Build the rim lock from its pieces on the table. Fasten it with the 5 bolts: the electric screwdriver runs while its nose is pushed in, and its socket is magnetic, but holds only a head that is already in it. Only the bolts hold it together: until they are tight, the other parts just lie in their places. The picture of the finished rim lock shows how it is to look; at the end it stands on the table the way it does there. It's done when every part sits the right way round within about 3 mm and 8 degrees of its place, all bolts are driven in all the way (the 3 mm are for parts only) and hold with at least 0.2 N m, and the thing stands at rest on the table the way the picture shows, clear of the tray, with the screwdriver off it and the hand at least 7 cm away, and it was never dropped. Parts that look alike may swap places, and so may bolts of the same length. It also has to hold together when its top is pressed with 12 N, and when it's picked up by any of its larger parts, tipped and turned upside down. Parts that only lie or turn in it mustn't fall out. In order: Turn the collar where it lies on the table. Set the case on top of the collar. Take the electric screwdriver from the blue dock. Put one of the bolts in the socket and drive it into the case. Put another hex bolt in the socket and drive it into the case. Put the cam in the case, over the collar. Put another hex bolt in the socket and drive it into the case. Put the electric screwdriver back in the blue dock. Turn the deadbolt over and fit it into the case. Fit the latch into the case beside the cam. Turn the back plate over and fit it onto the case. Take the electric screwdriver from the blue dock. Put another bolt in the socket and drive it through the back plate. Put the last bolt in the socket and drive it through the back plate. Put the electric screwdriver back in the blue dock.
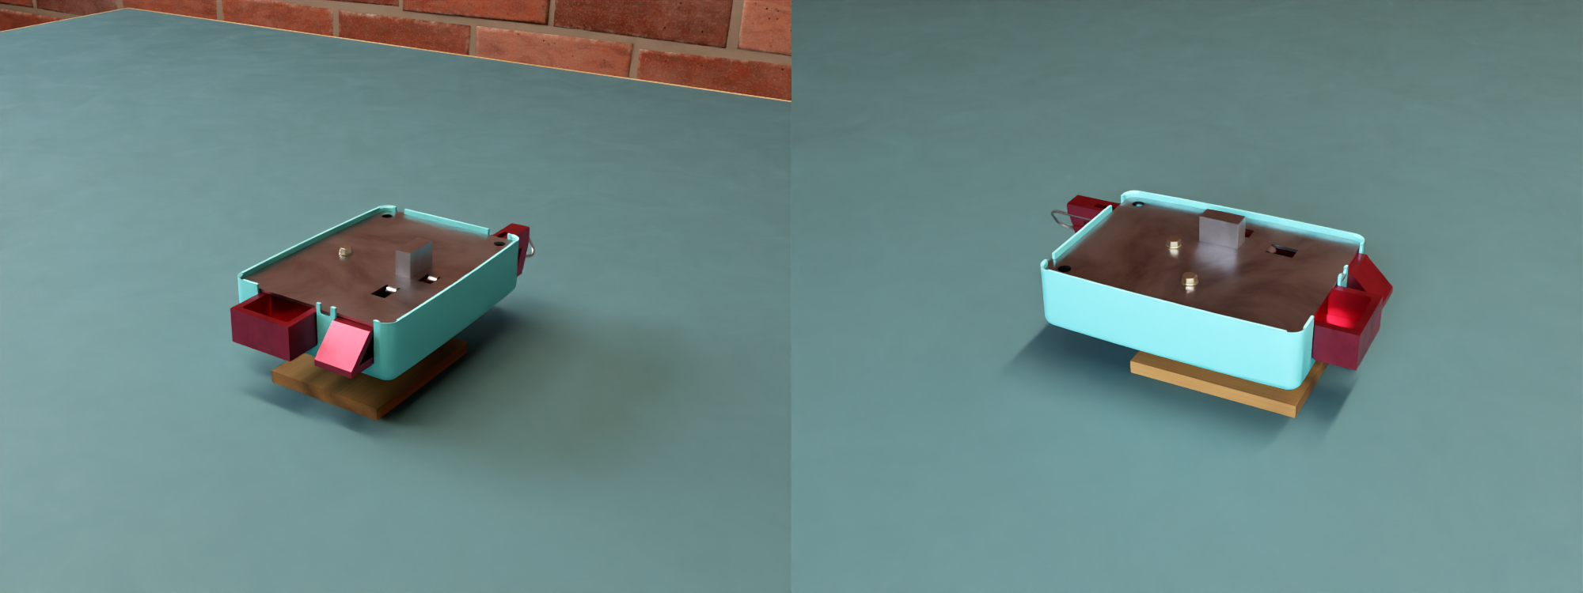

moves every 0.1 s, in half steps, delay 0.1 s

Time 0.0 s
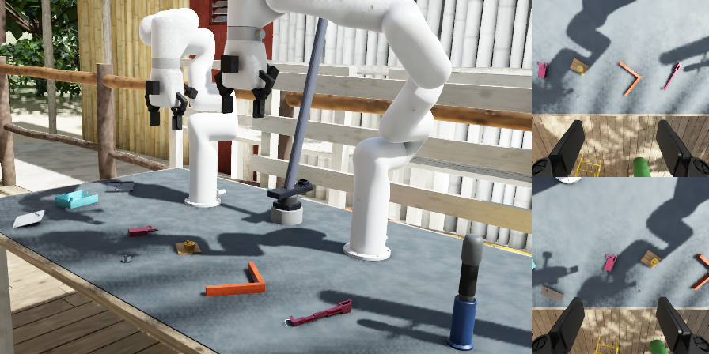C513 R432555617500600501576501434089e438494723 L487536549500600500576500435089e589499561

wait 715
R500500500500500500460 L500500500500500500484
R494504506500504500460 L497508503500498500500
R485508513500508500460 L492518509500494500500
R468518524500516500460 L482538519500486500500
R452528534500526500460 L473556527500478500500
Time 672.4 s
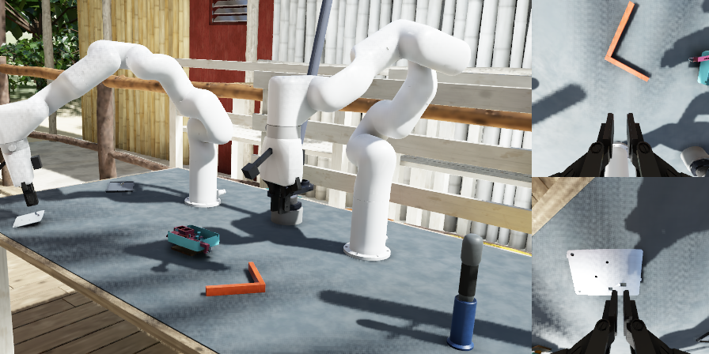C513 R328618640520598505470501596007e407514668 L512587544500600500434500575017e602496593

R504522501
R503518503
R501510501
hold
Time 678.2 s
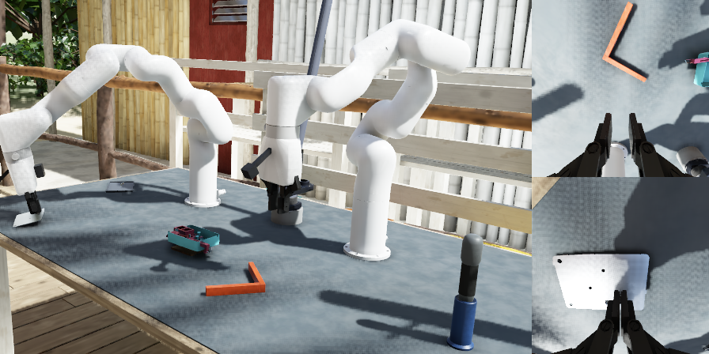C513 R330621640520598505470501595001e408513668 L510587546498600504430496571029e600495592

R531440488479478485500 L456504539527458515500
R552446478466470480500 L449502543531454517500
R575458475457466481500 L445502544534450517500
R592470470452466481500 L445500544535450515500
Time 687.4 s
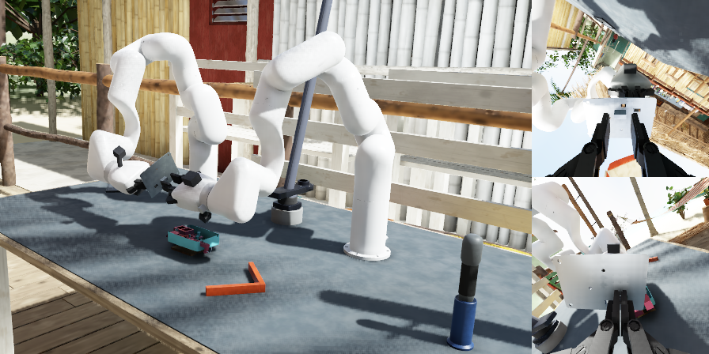C513 R426593609575499434443549435001e418500684 L438589606427496568440550438028e531503598

L485500513
L490500510
L496500504
hold
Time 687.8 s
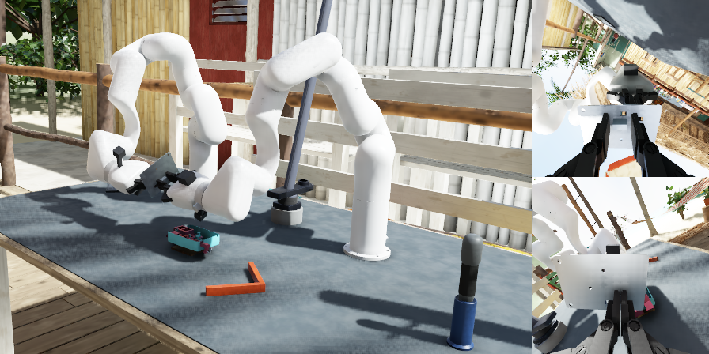C513 R426593609575499434443549435001e418499684 L435589608426496568440550438028e530504598

hold
L500500500500500500472
hold
hold
hold
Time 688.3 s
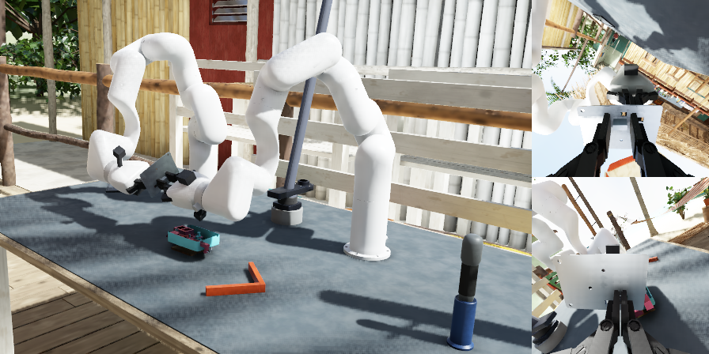C513 R426593609575499434443549435001e418499684 L435589608426496568440550438022e530504598

hold
hold
hold
hold
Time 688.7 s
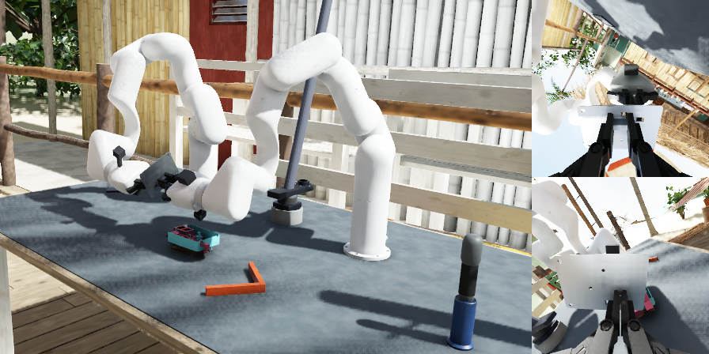C513 R426593609575499434443549435001e418499684 L435589608427496568440550438017e530504598

hold
hold
hold
hold
hold
hold
R500500500500500500514
R500500500500500500505
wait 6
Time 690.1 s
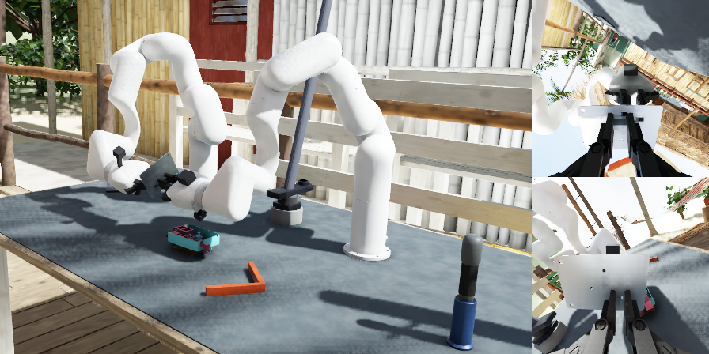C513 R426593609575499434443549435011e418499684 L435589608426496568440550438017e530504598

hold
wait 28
R494500506
R483498514
R469498526503500500500
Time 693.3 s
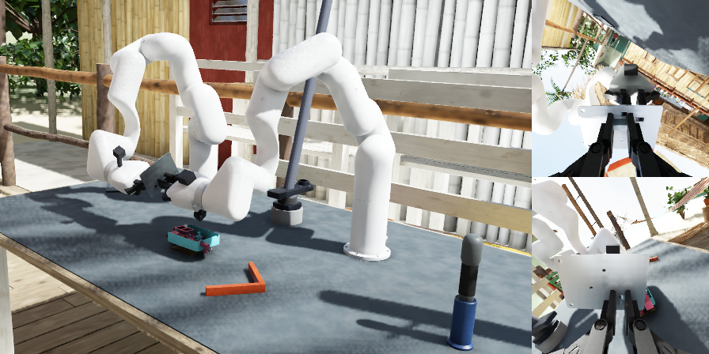C513 R426593609575499434443549435011e418499684 L435589608426496568440550438017e530504598

R459500539506500497500
R458502546515504493503 L504498496499500501500
R468504550531508486503 L514498489496502501500
R478504551544510478503 L517494483484502502500
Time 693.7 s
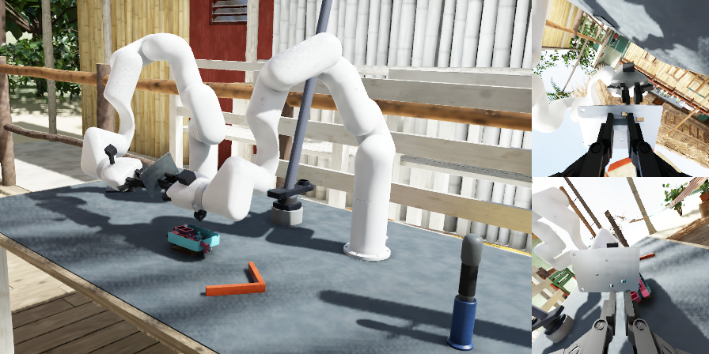C513 R418593617573501432443555439011e417499687 L436589608427496568440550438017e531504598

R475508557552514476503 L510490487470502502500
R475510560554514474503 L506486494455504503500
R476508558555514473503 L510490493446508503500
R476508558556514474496 L514498489443512503500
